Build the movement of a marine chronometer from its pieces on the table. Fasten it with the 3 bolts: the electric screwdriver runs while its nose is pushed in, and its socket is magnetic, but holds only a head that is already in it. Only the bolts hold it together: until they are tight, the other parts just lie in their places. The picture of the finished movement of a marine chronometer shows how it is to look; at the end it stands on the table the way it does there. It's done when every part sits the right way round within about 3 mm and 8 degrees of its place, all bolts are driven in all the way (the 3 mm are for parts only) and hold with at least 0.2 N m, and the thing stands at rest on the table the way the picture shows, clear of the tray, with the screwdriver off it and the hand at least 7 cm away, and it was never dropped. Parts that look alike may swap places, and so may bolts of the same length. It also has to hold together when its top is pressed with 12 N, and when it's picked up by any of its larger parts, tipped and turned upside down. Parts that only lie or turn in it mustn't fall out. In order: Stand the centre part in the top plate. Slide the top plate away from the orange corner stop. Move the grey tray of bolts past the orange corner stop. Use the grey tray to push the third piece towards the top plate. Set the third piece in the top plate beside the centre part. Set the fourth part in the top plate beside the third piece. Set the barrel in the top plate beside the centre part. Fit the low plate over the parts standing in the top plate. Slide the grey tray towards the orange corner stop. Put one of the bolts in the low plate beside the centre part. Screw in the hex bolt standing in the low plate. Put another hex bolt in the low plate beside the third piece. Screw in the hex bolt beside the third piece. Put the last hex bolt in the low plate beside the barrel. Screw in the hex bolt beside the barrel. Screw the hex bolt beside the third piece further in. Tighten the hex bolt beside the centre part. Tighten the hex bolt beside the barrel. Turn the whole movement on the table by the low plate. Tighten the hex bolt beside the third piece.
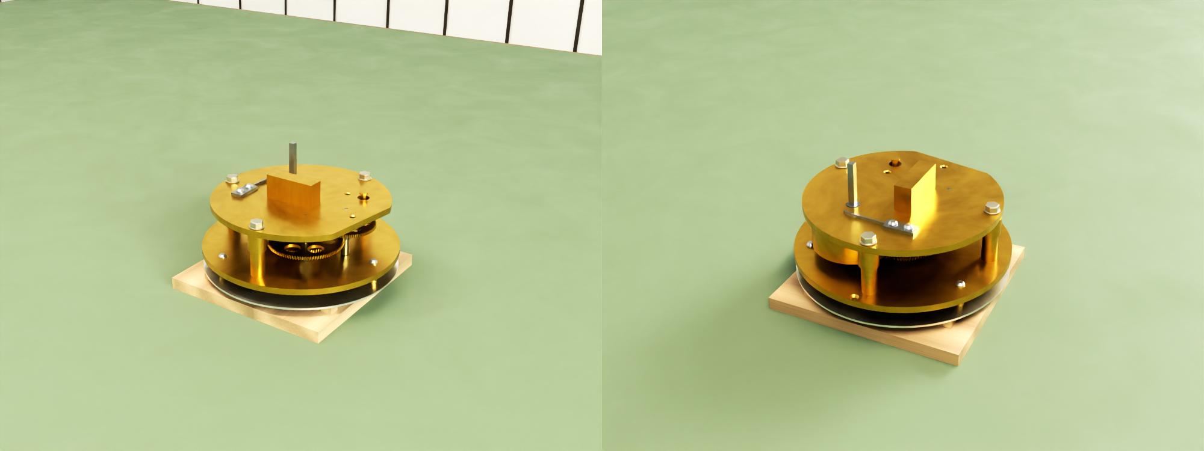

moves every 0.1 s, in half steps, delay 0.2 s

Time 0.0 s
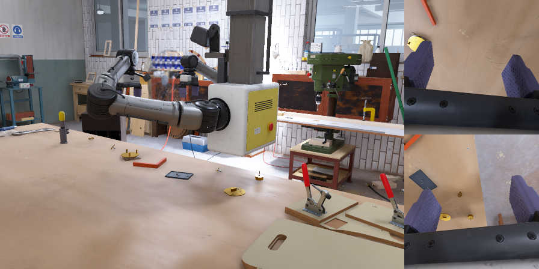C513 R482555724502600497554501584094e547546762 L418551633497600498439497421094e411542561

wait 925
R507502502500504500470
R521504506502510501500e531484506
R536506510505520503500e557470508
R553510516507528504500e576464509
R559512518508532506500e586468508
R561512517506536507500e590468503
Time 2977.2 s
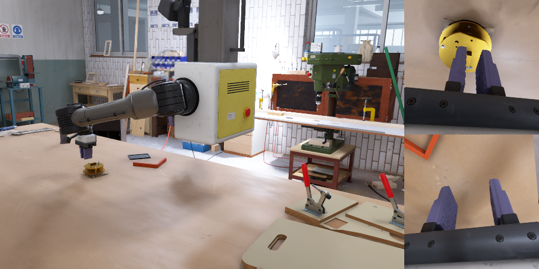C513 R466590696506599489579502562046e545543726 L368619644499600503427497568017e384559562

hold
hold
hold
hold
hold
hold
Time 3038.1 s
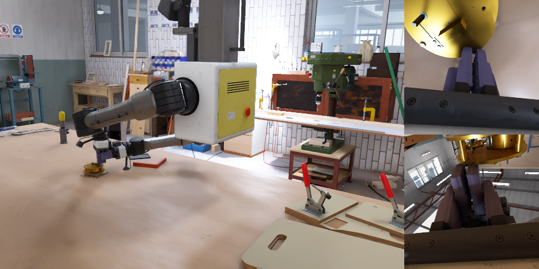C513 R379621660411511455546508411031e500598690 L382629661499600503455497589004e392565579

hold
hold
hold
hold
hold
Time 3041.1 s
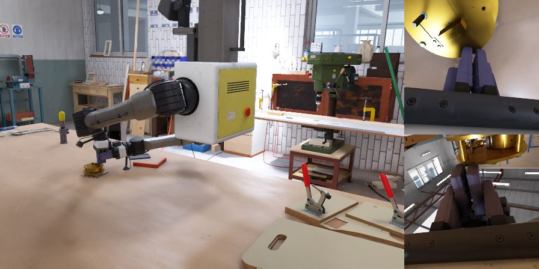C513 R379621660411511455546508411031e500598690 L382629661499600503455497589004e392565579

hold
hold
hold
hold
hold
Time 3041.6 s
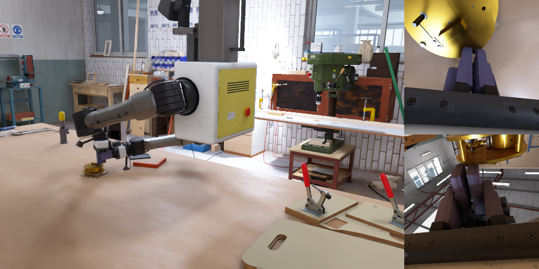C513 R379621660411511455546508411031e500598690 L382629661499600503455497589004e392565579

hold
hold
hold
R501502499500502500500 L500532497500504500500
R503502497500516500500 L502532496500516500500
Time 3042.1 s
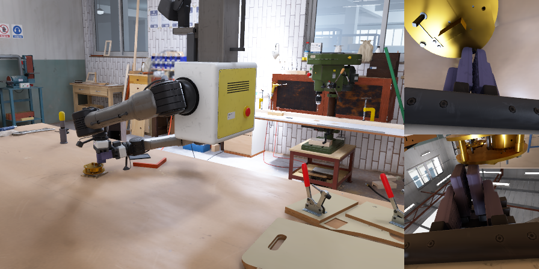C513 R379621660411511455546508411031e500598690 L382629661499600503455497589004e392565579

R502502496500530497500 L502532493501530499500
R502502496499536499500 L502532493501538499500e501506499
R502500496499538499500 L502532493500538500500
R502500496499536499500 L502532493499538499500
R500500497500536500500 L502530493499538499500
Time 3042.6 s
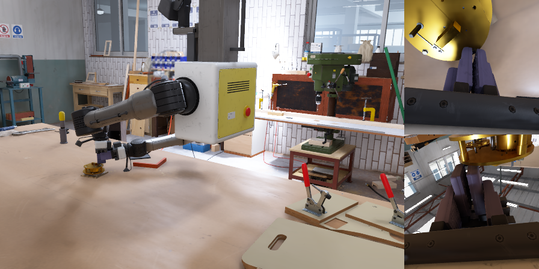C513 R380621659405510472529508405031e501596692 L382629660499600503472496596004e392564578

R500500497500536500500 L500532492499538499500
R500502497500538500500e481510480 L500532492499538499500
R500500497500538500500 L500532492499540499500
R500500497500538500500 L500532492499540499500
R500502497500538500500 L500532492499540499500
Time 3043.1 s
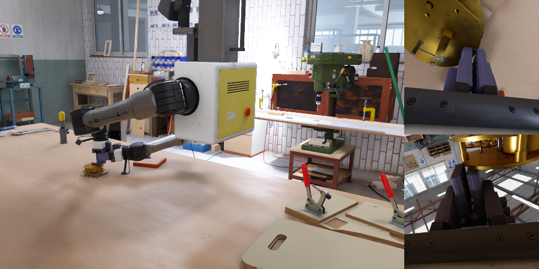C513 R381621658401510509492508401031e497595691 L383629658500600503508497600004e391563577

R500502497500538500500 L499532493499540499500
R499502499500538500500e473516454 L499534493499538499500
R499502499500534500500 L499534493499536499500
R500502500499522499500 L500534494499522499500
hold
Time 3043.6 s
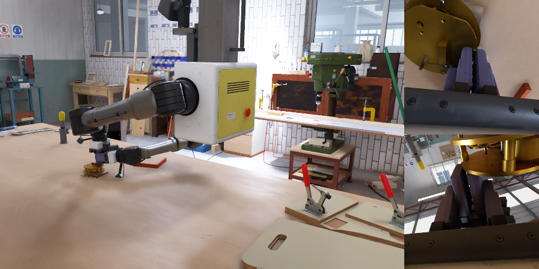C513 R381621657409510541460508409031e492601680 L383629656501600503541497591005e390563576

hold
hold
hold
hold
hold
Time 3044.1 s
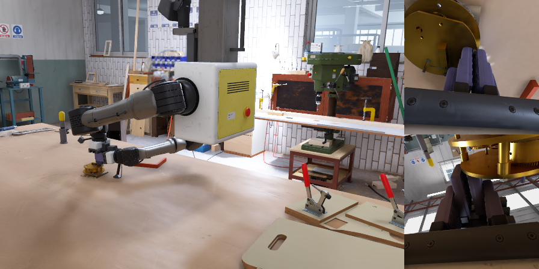C513 R381621657412510547454508412031e490602676 L383629656502600503547497588005e390563576

hold
hold
hold
hold
hold
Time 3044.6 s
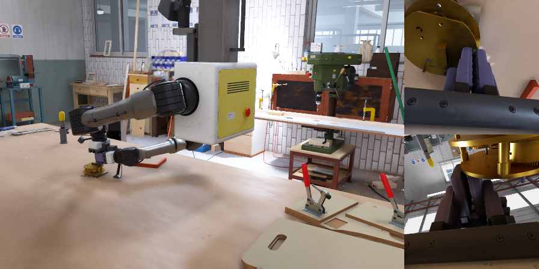C513 R381621657412510547454508412031e490602676 L383629656501600503547497588005e390563576

hold
hold
hold
hold
hold
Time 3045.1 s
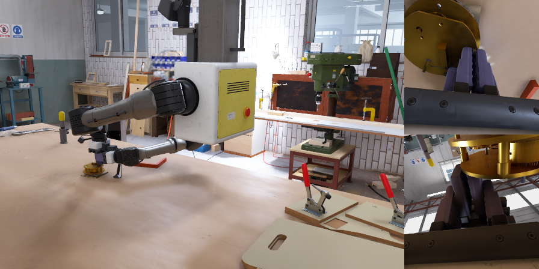C513 R381621657412510547454508412031e490602676 L383629656501600503547497588005e390563576

hold
hold
hold
hold
hold
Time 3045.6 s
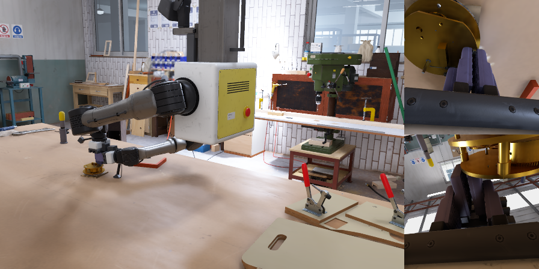C513 R381621657412510547454508412031e490602676 L383629656501600503547497588005e390563576

hold
hold
hold
hold
hold
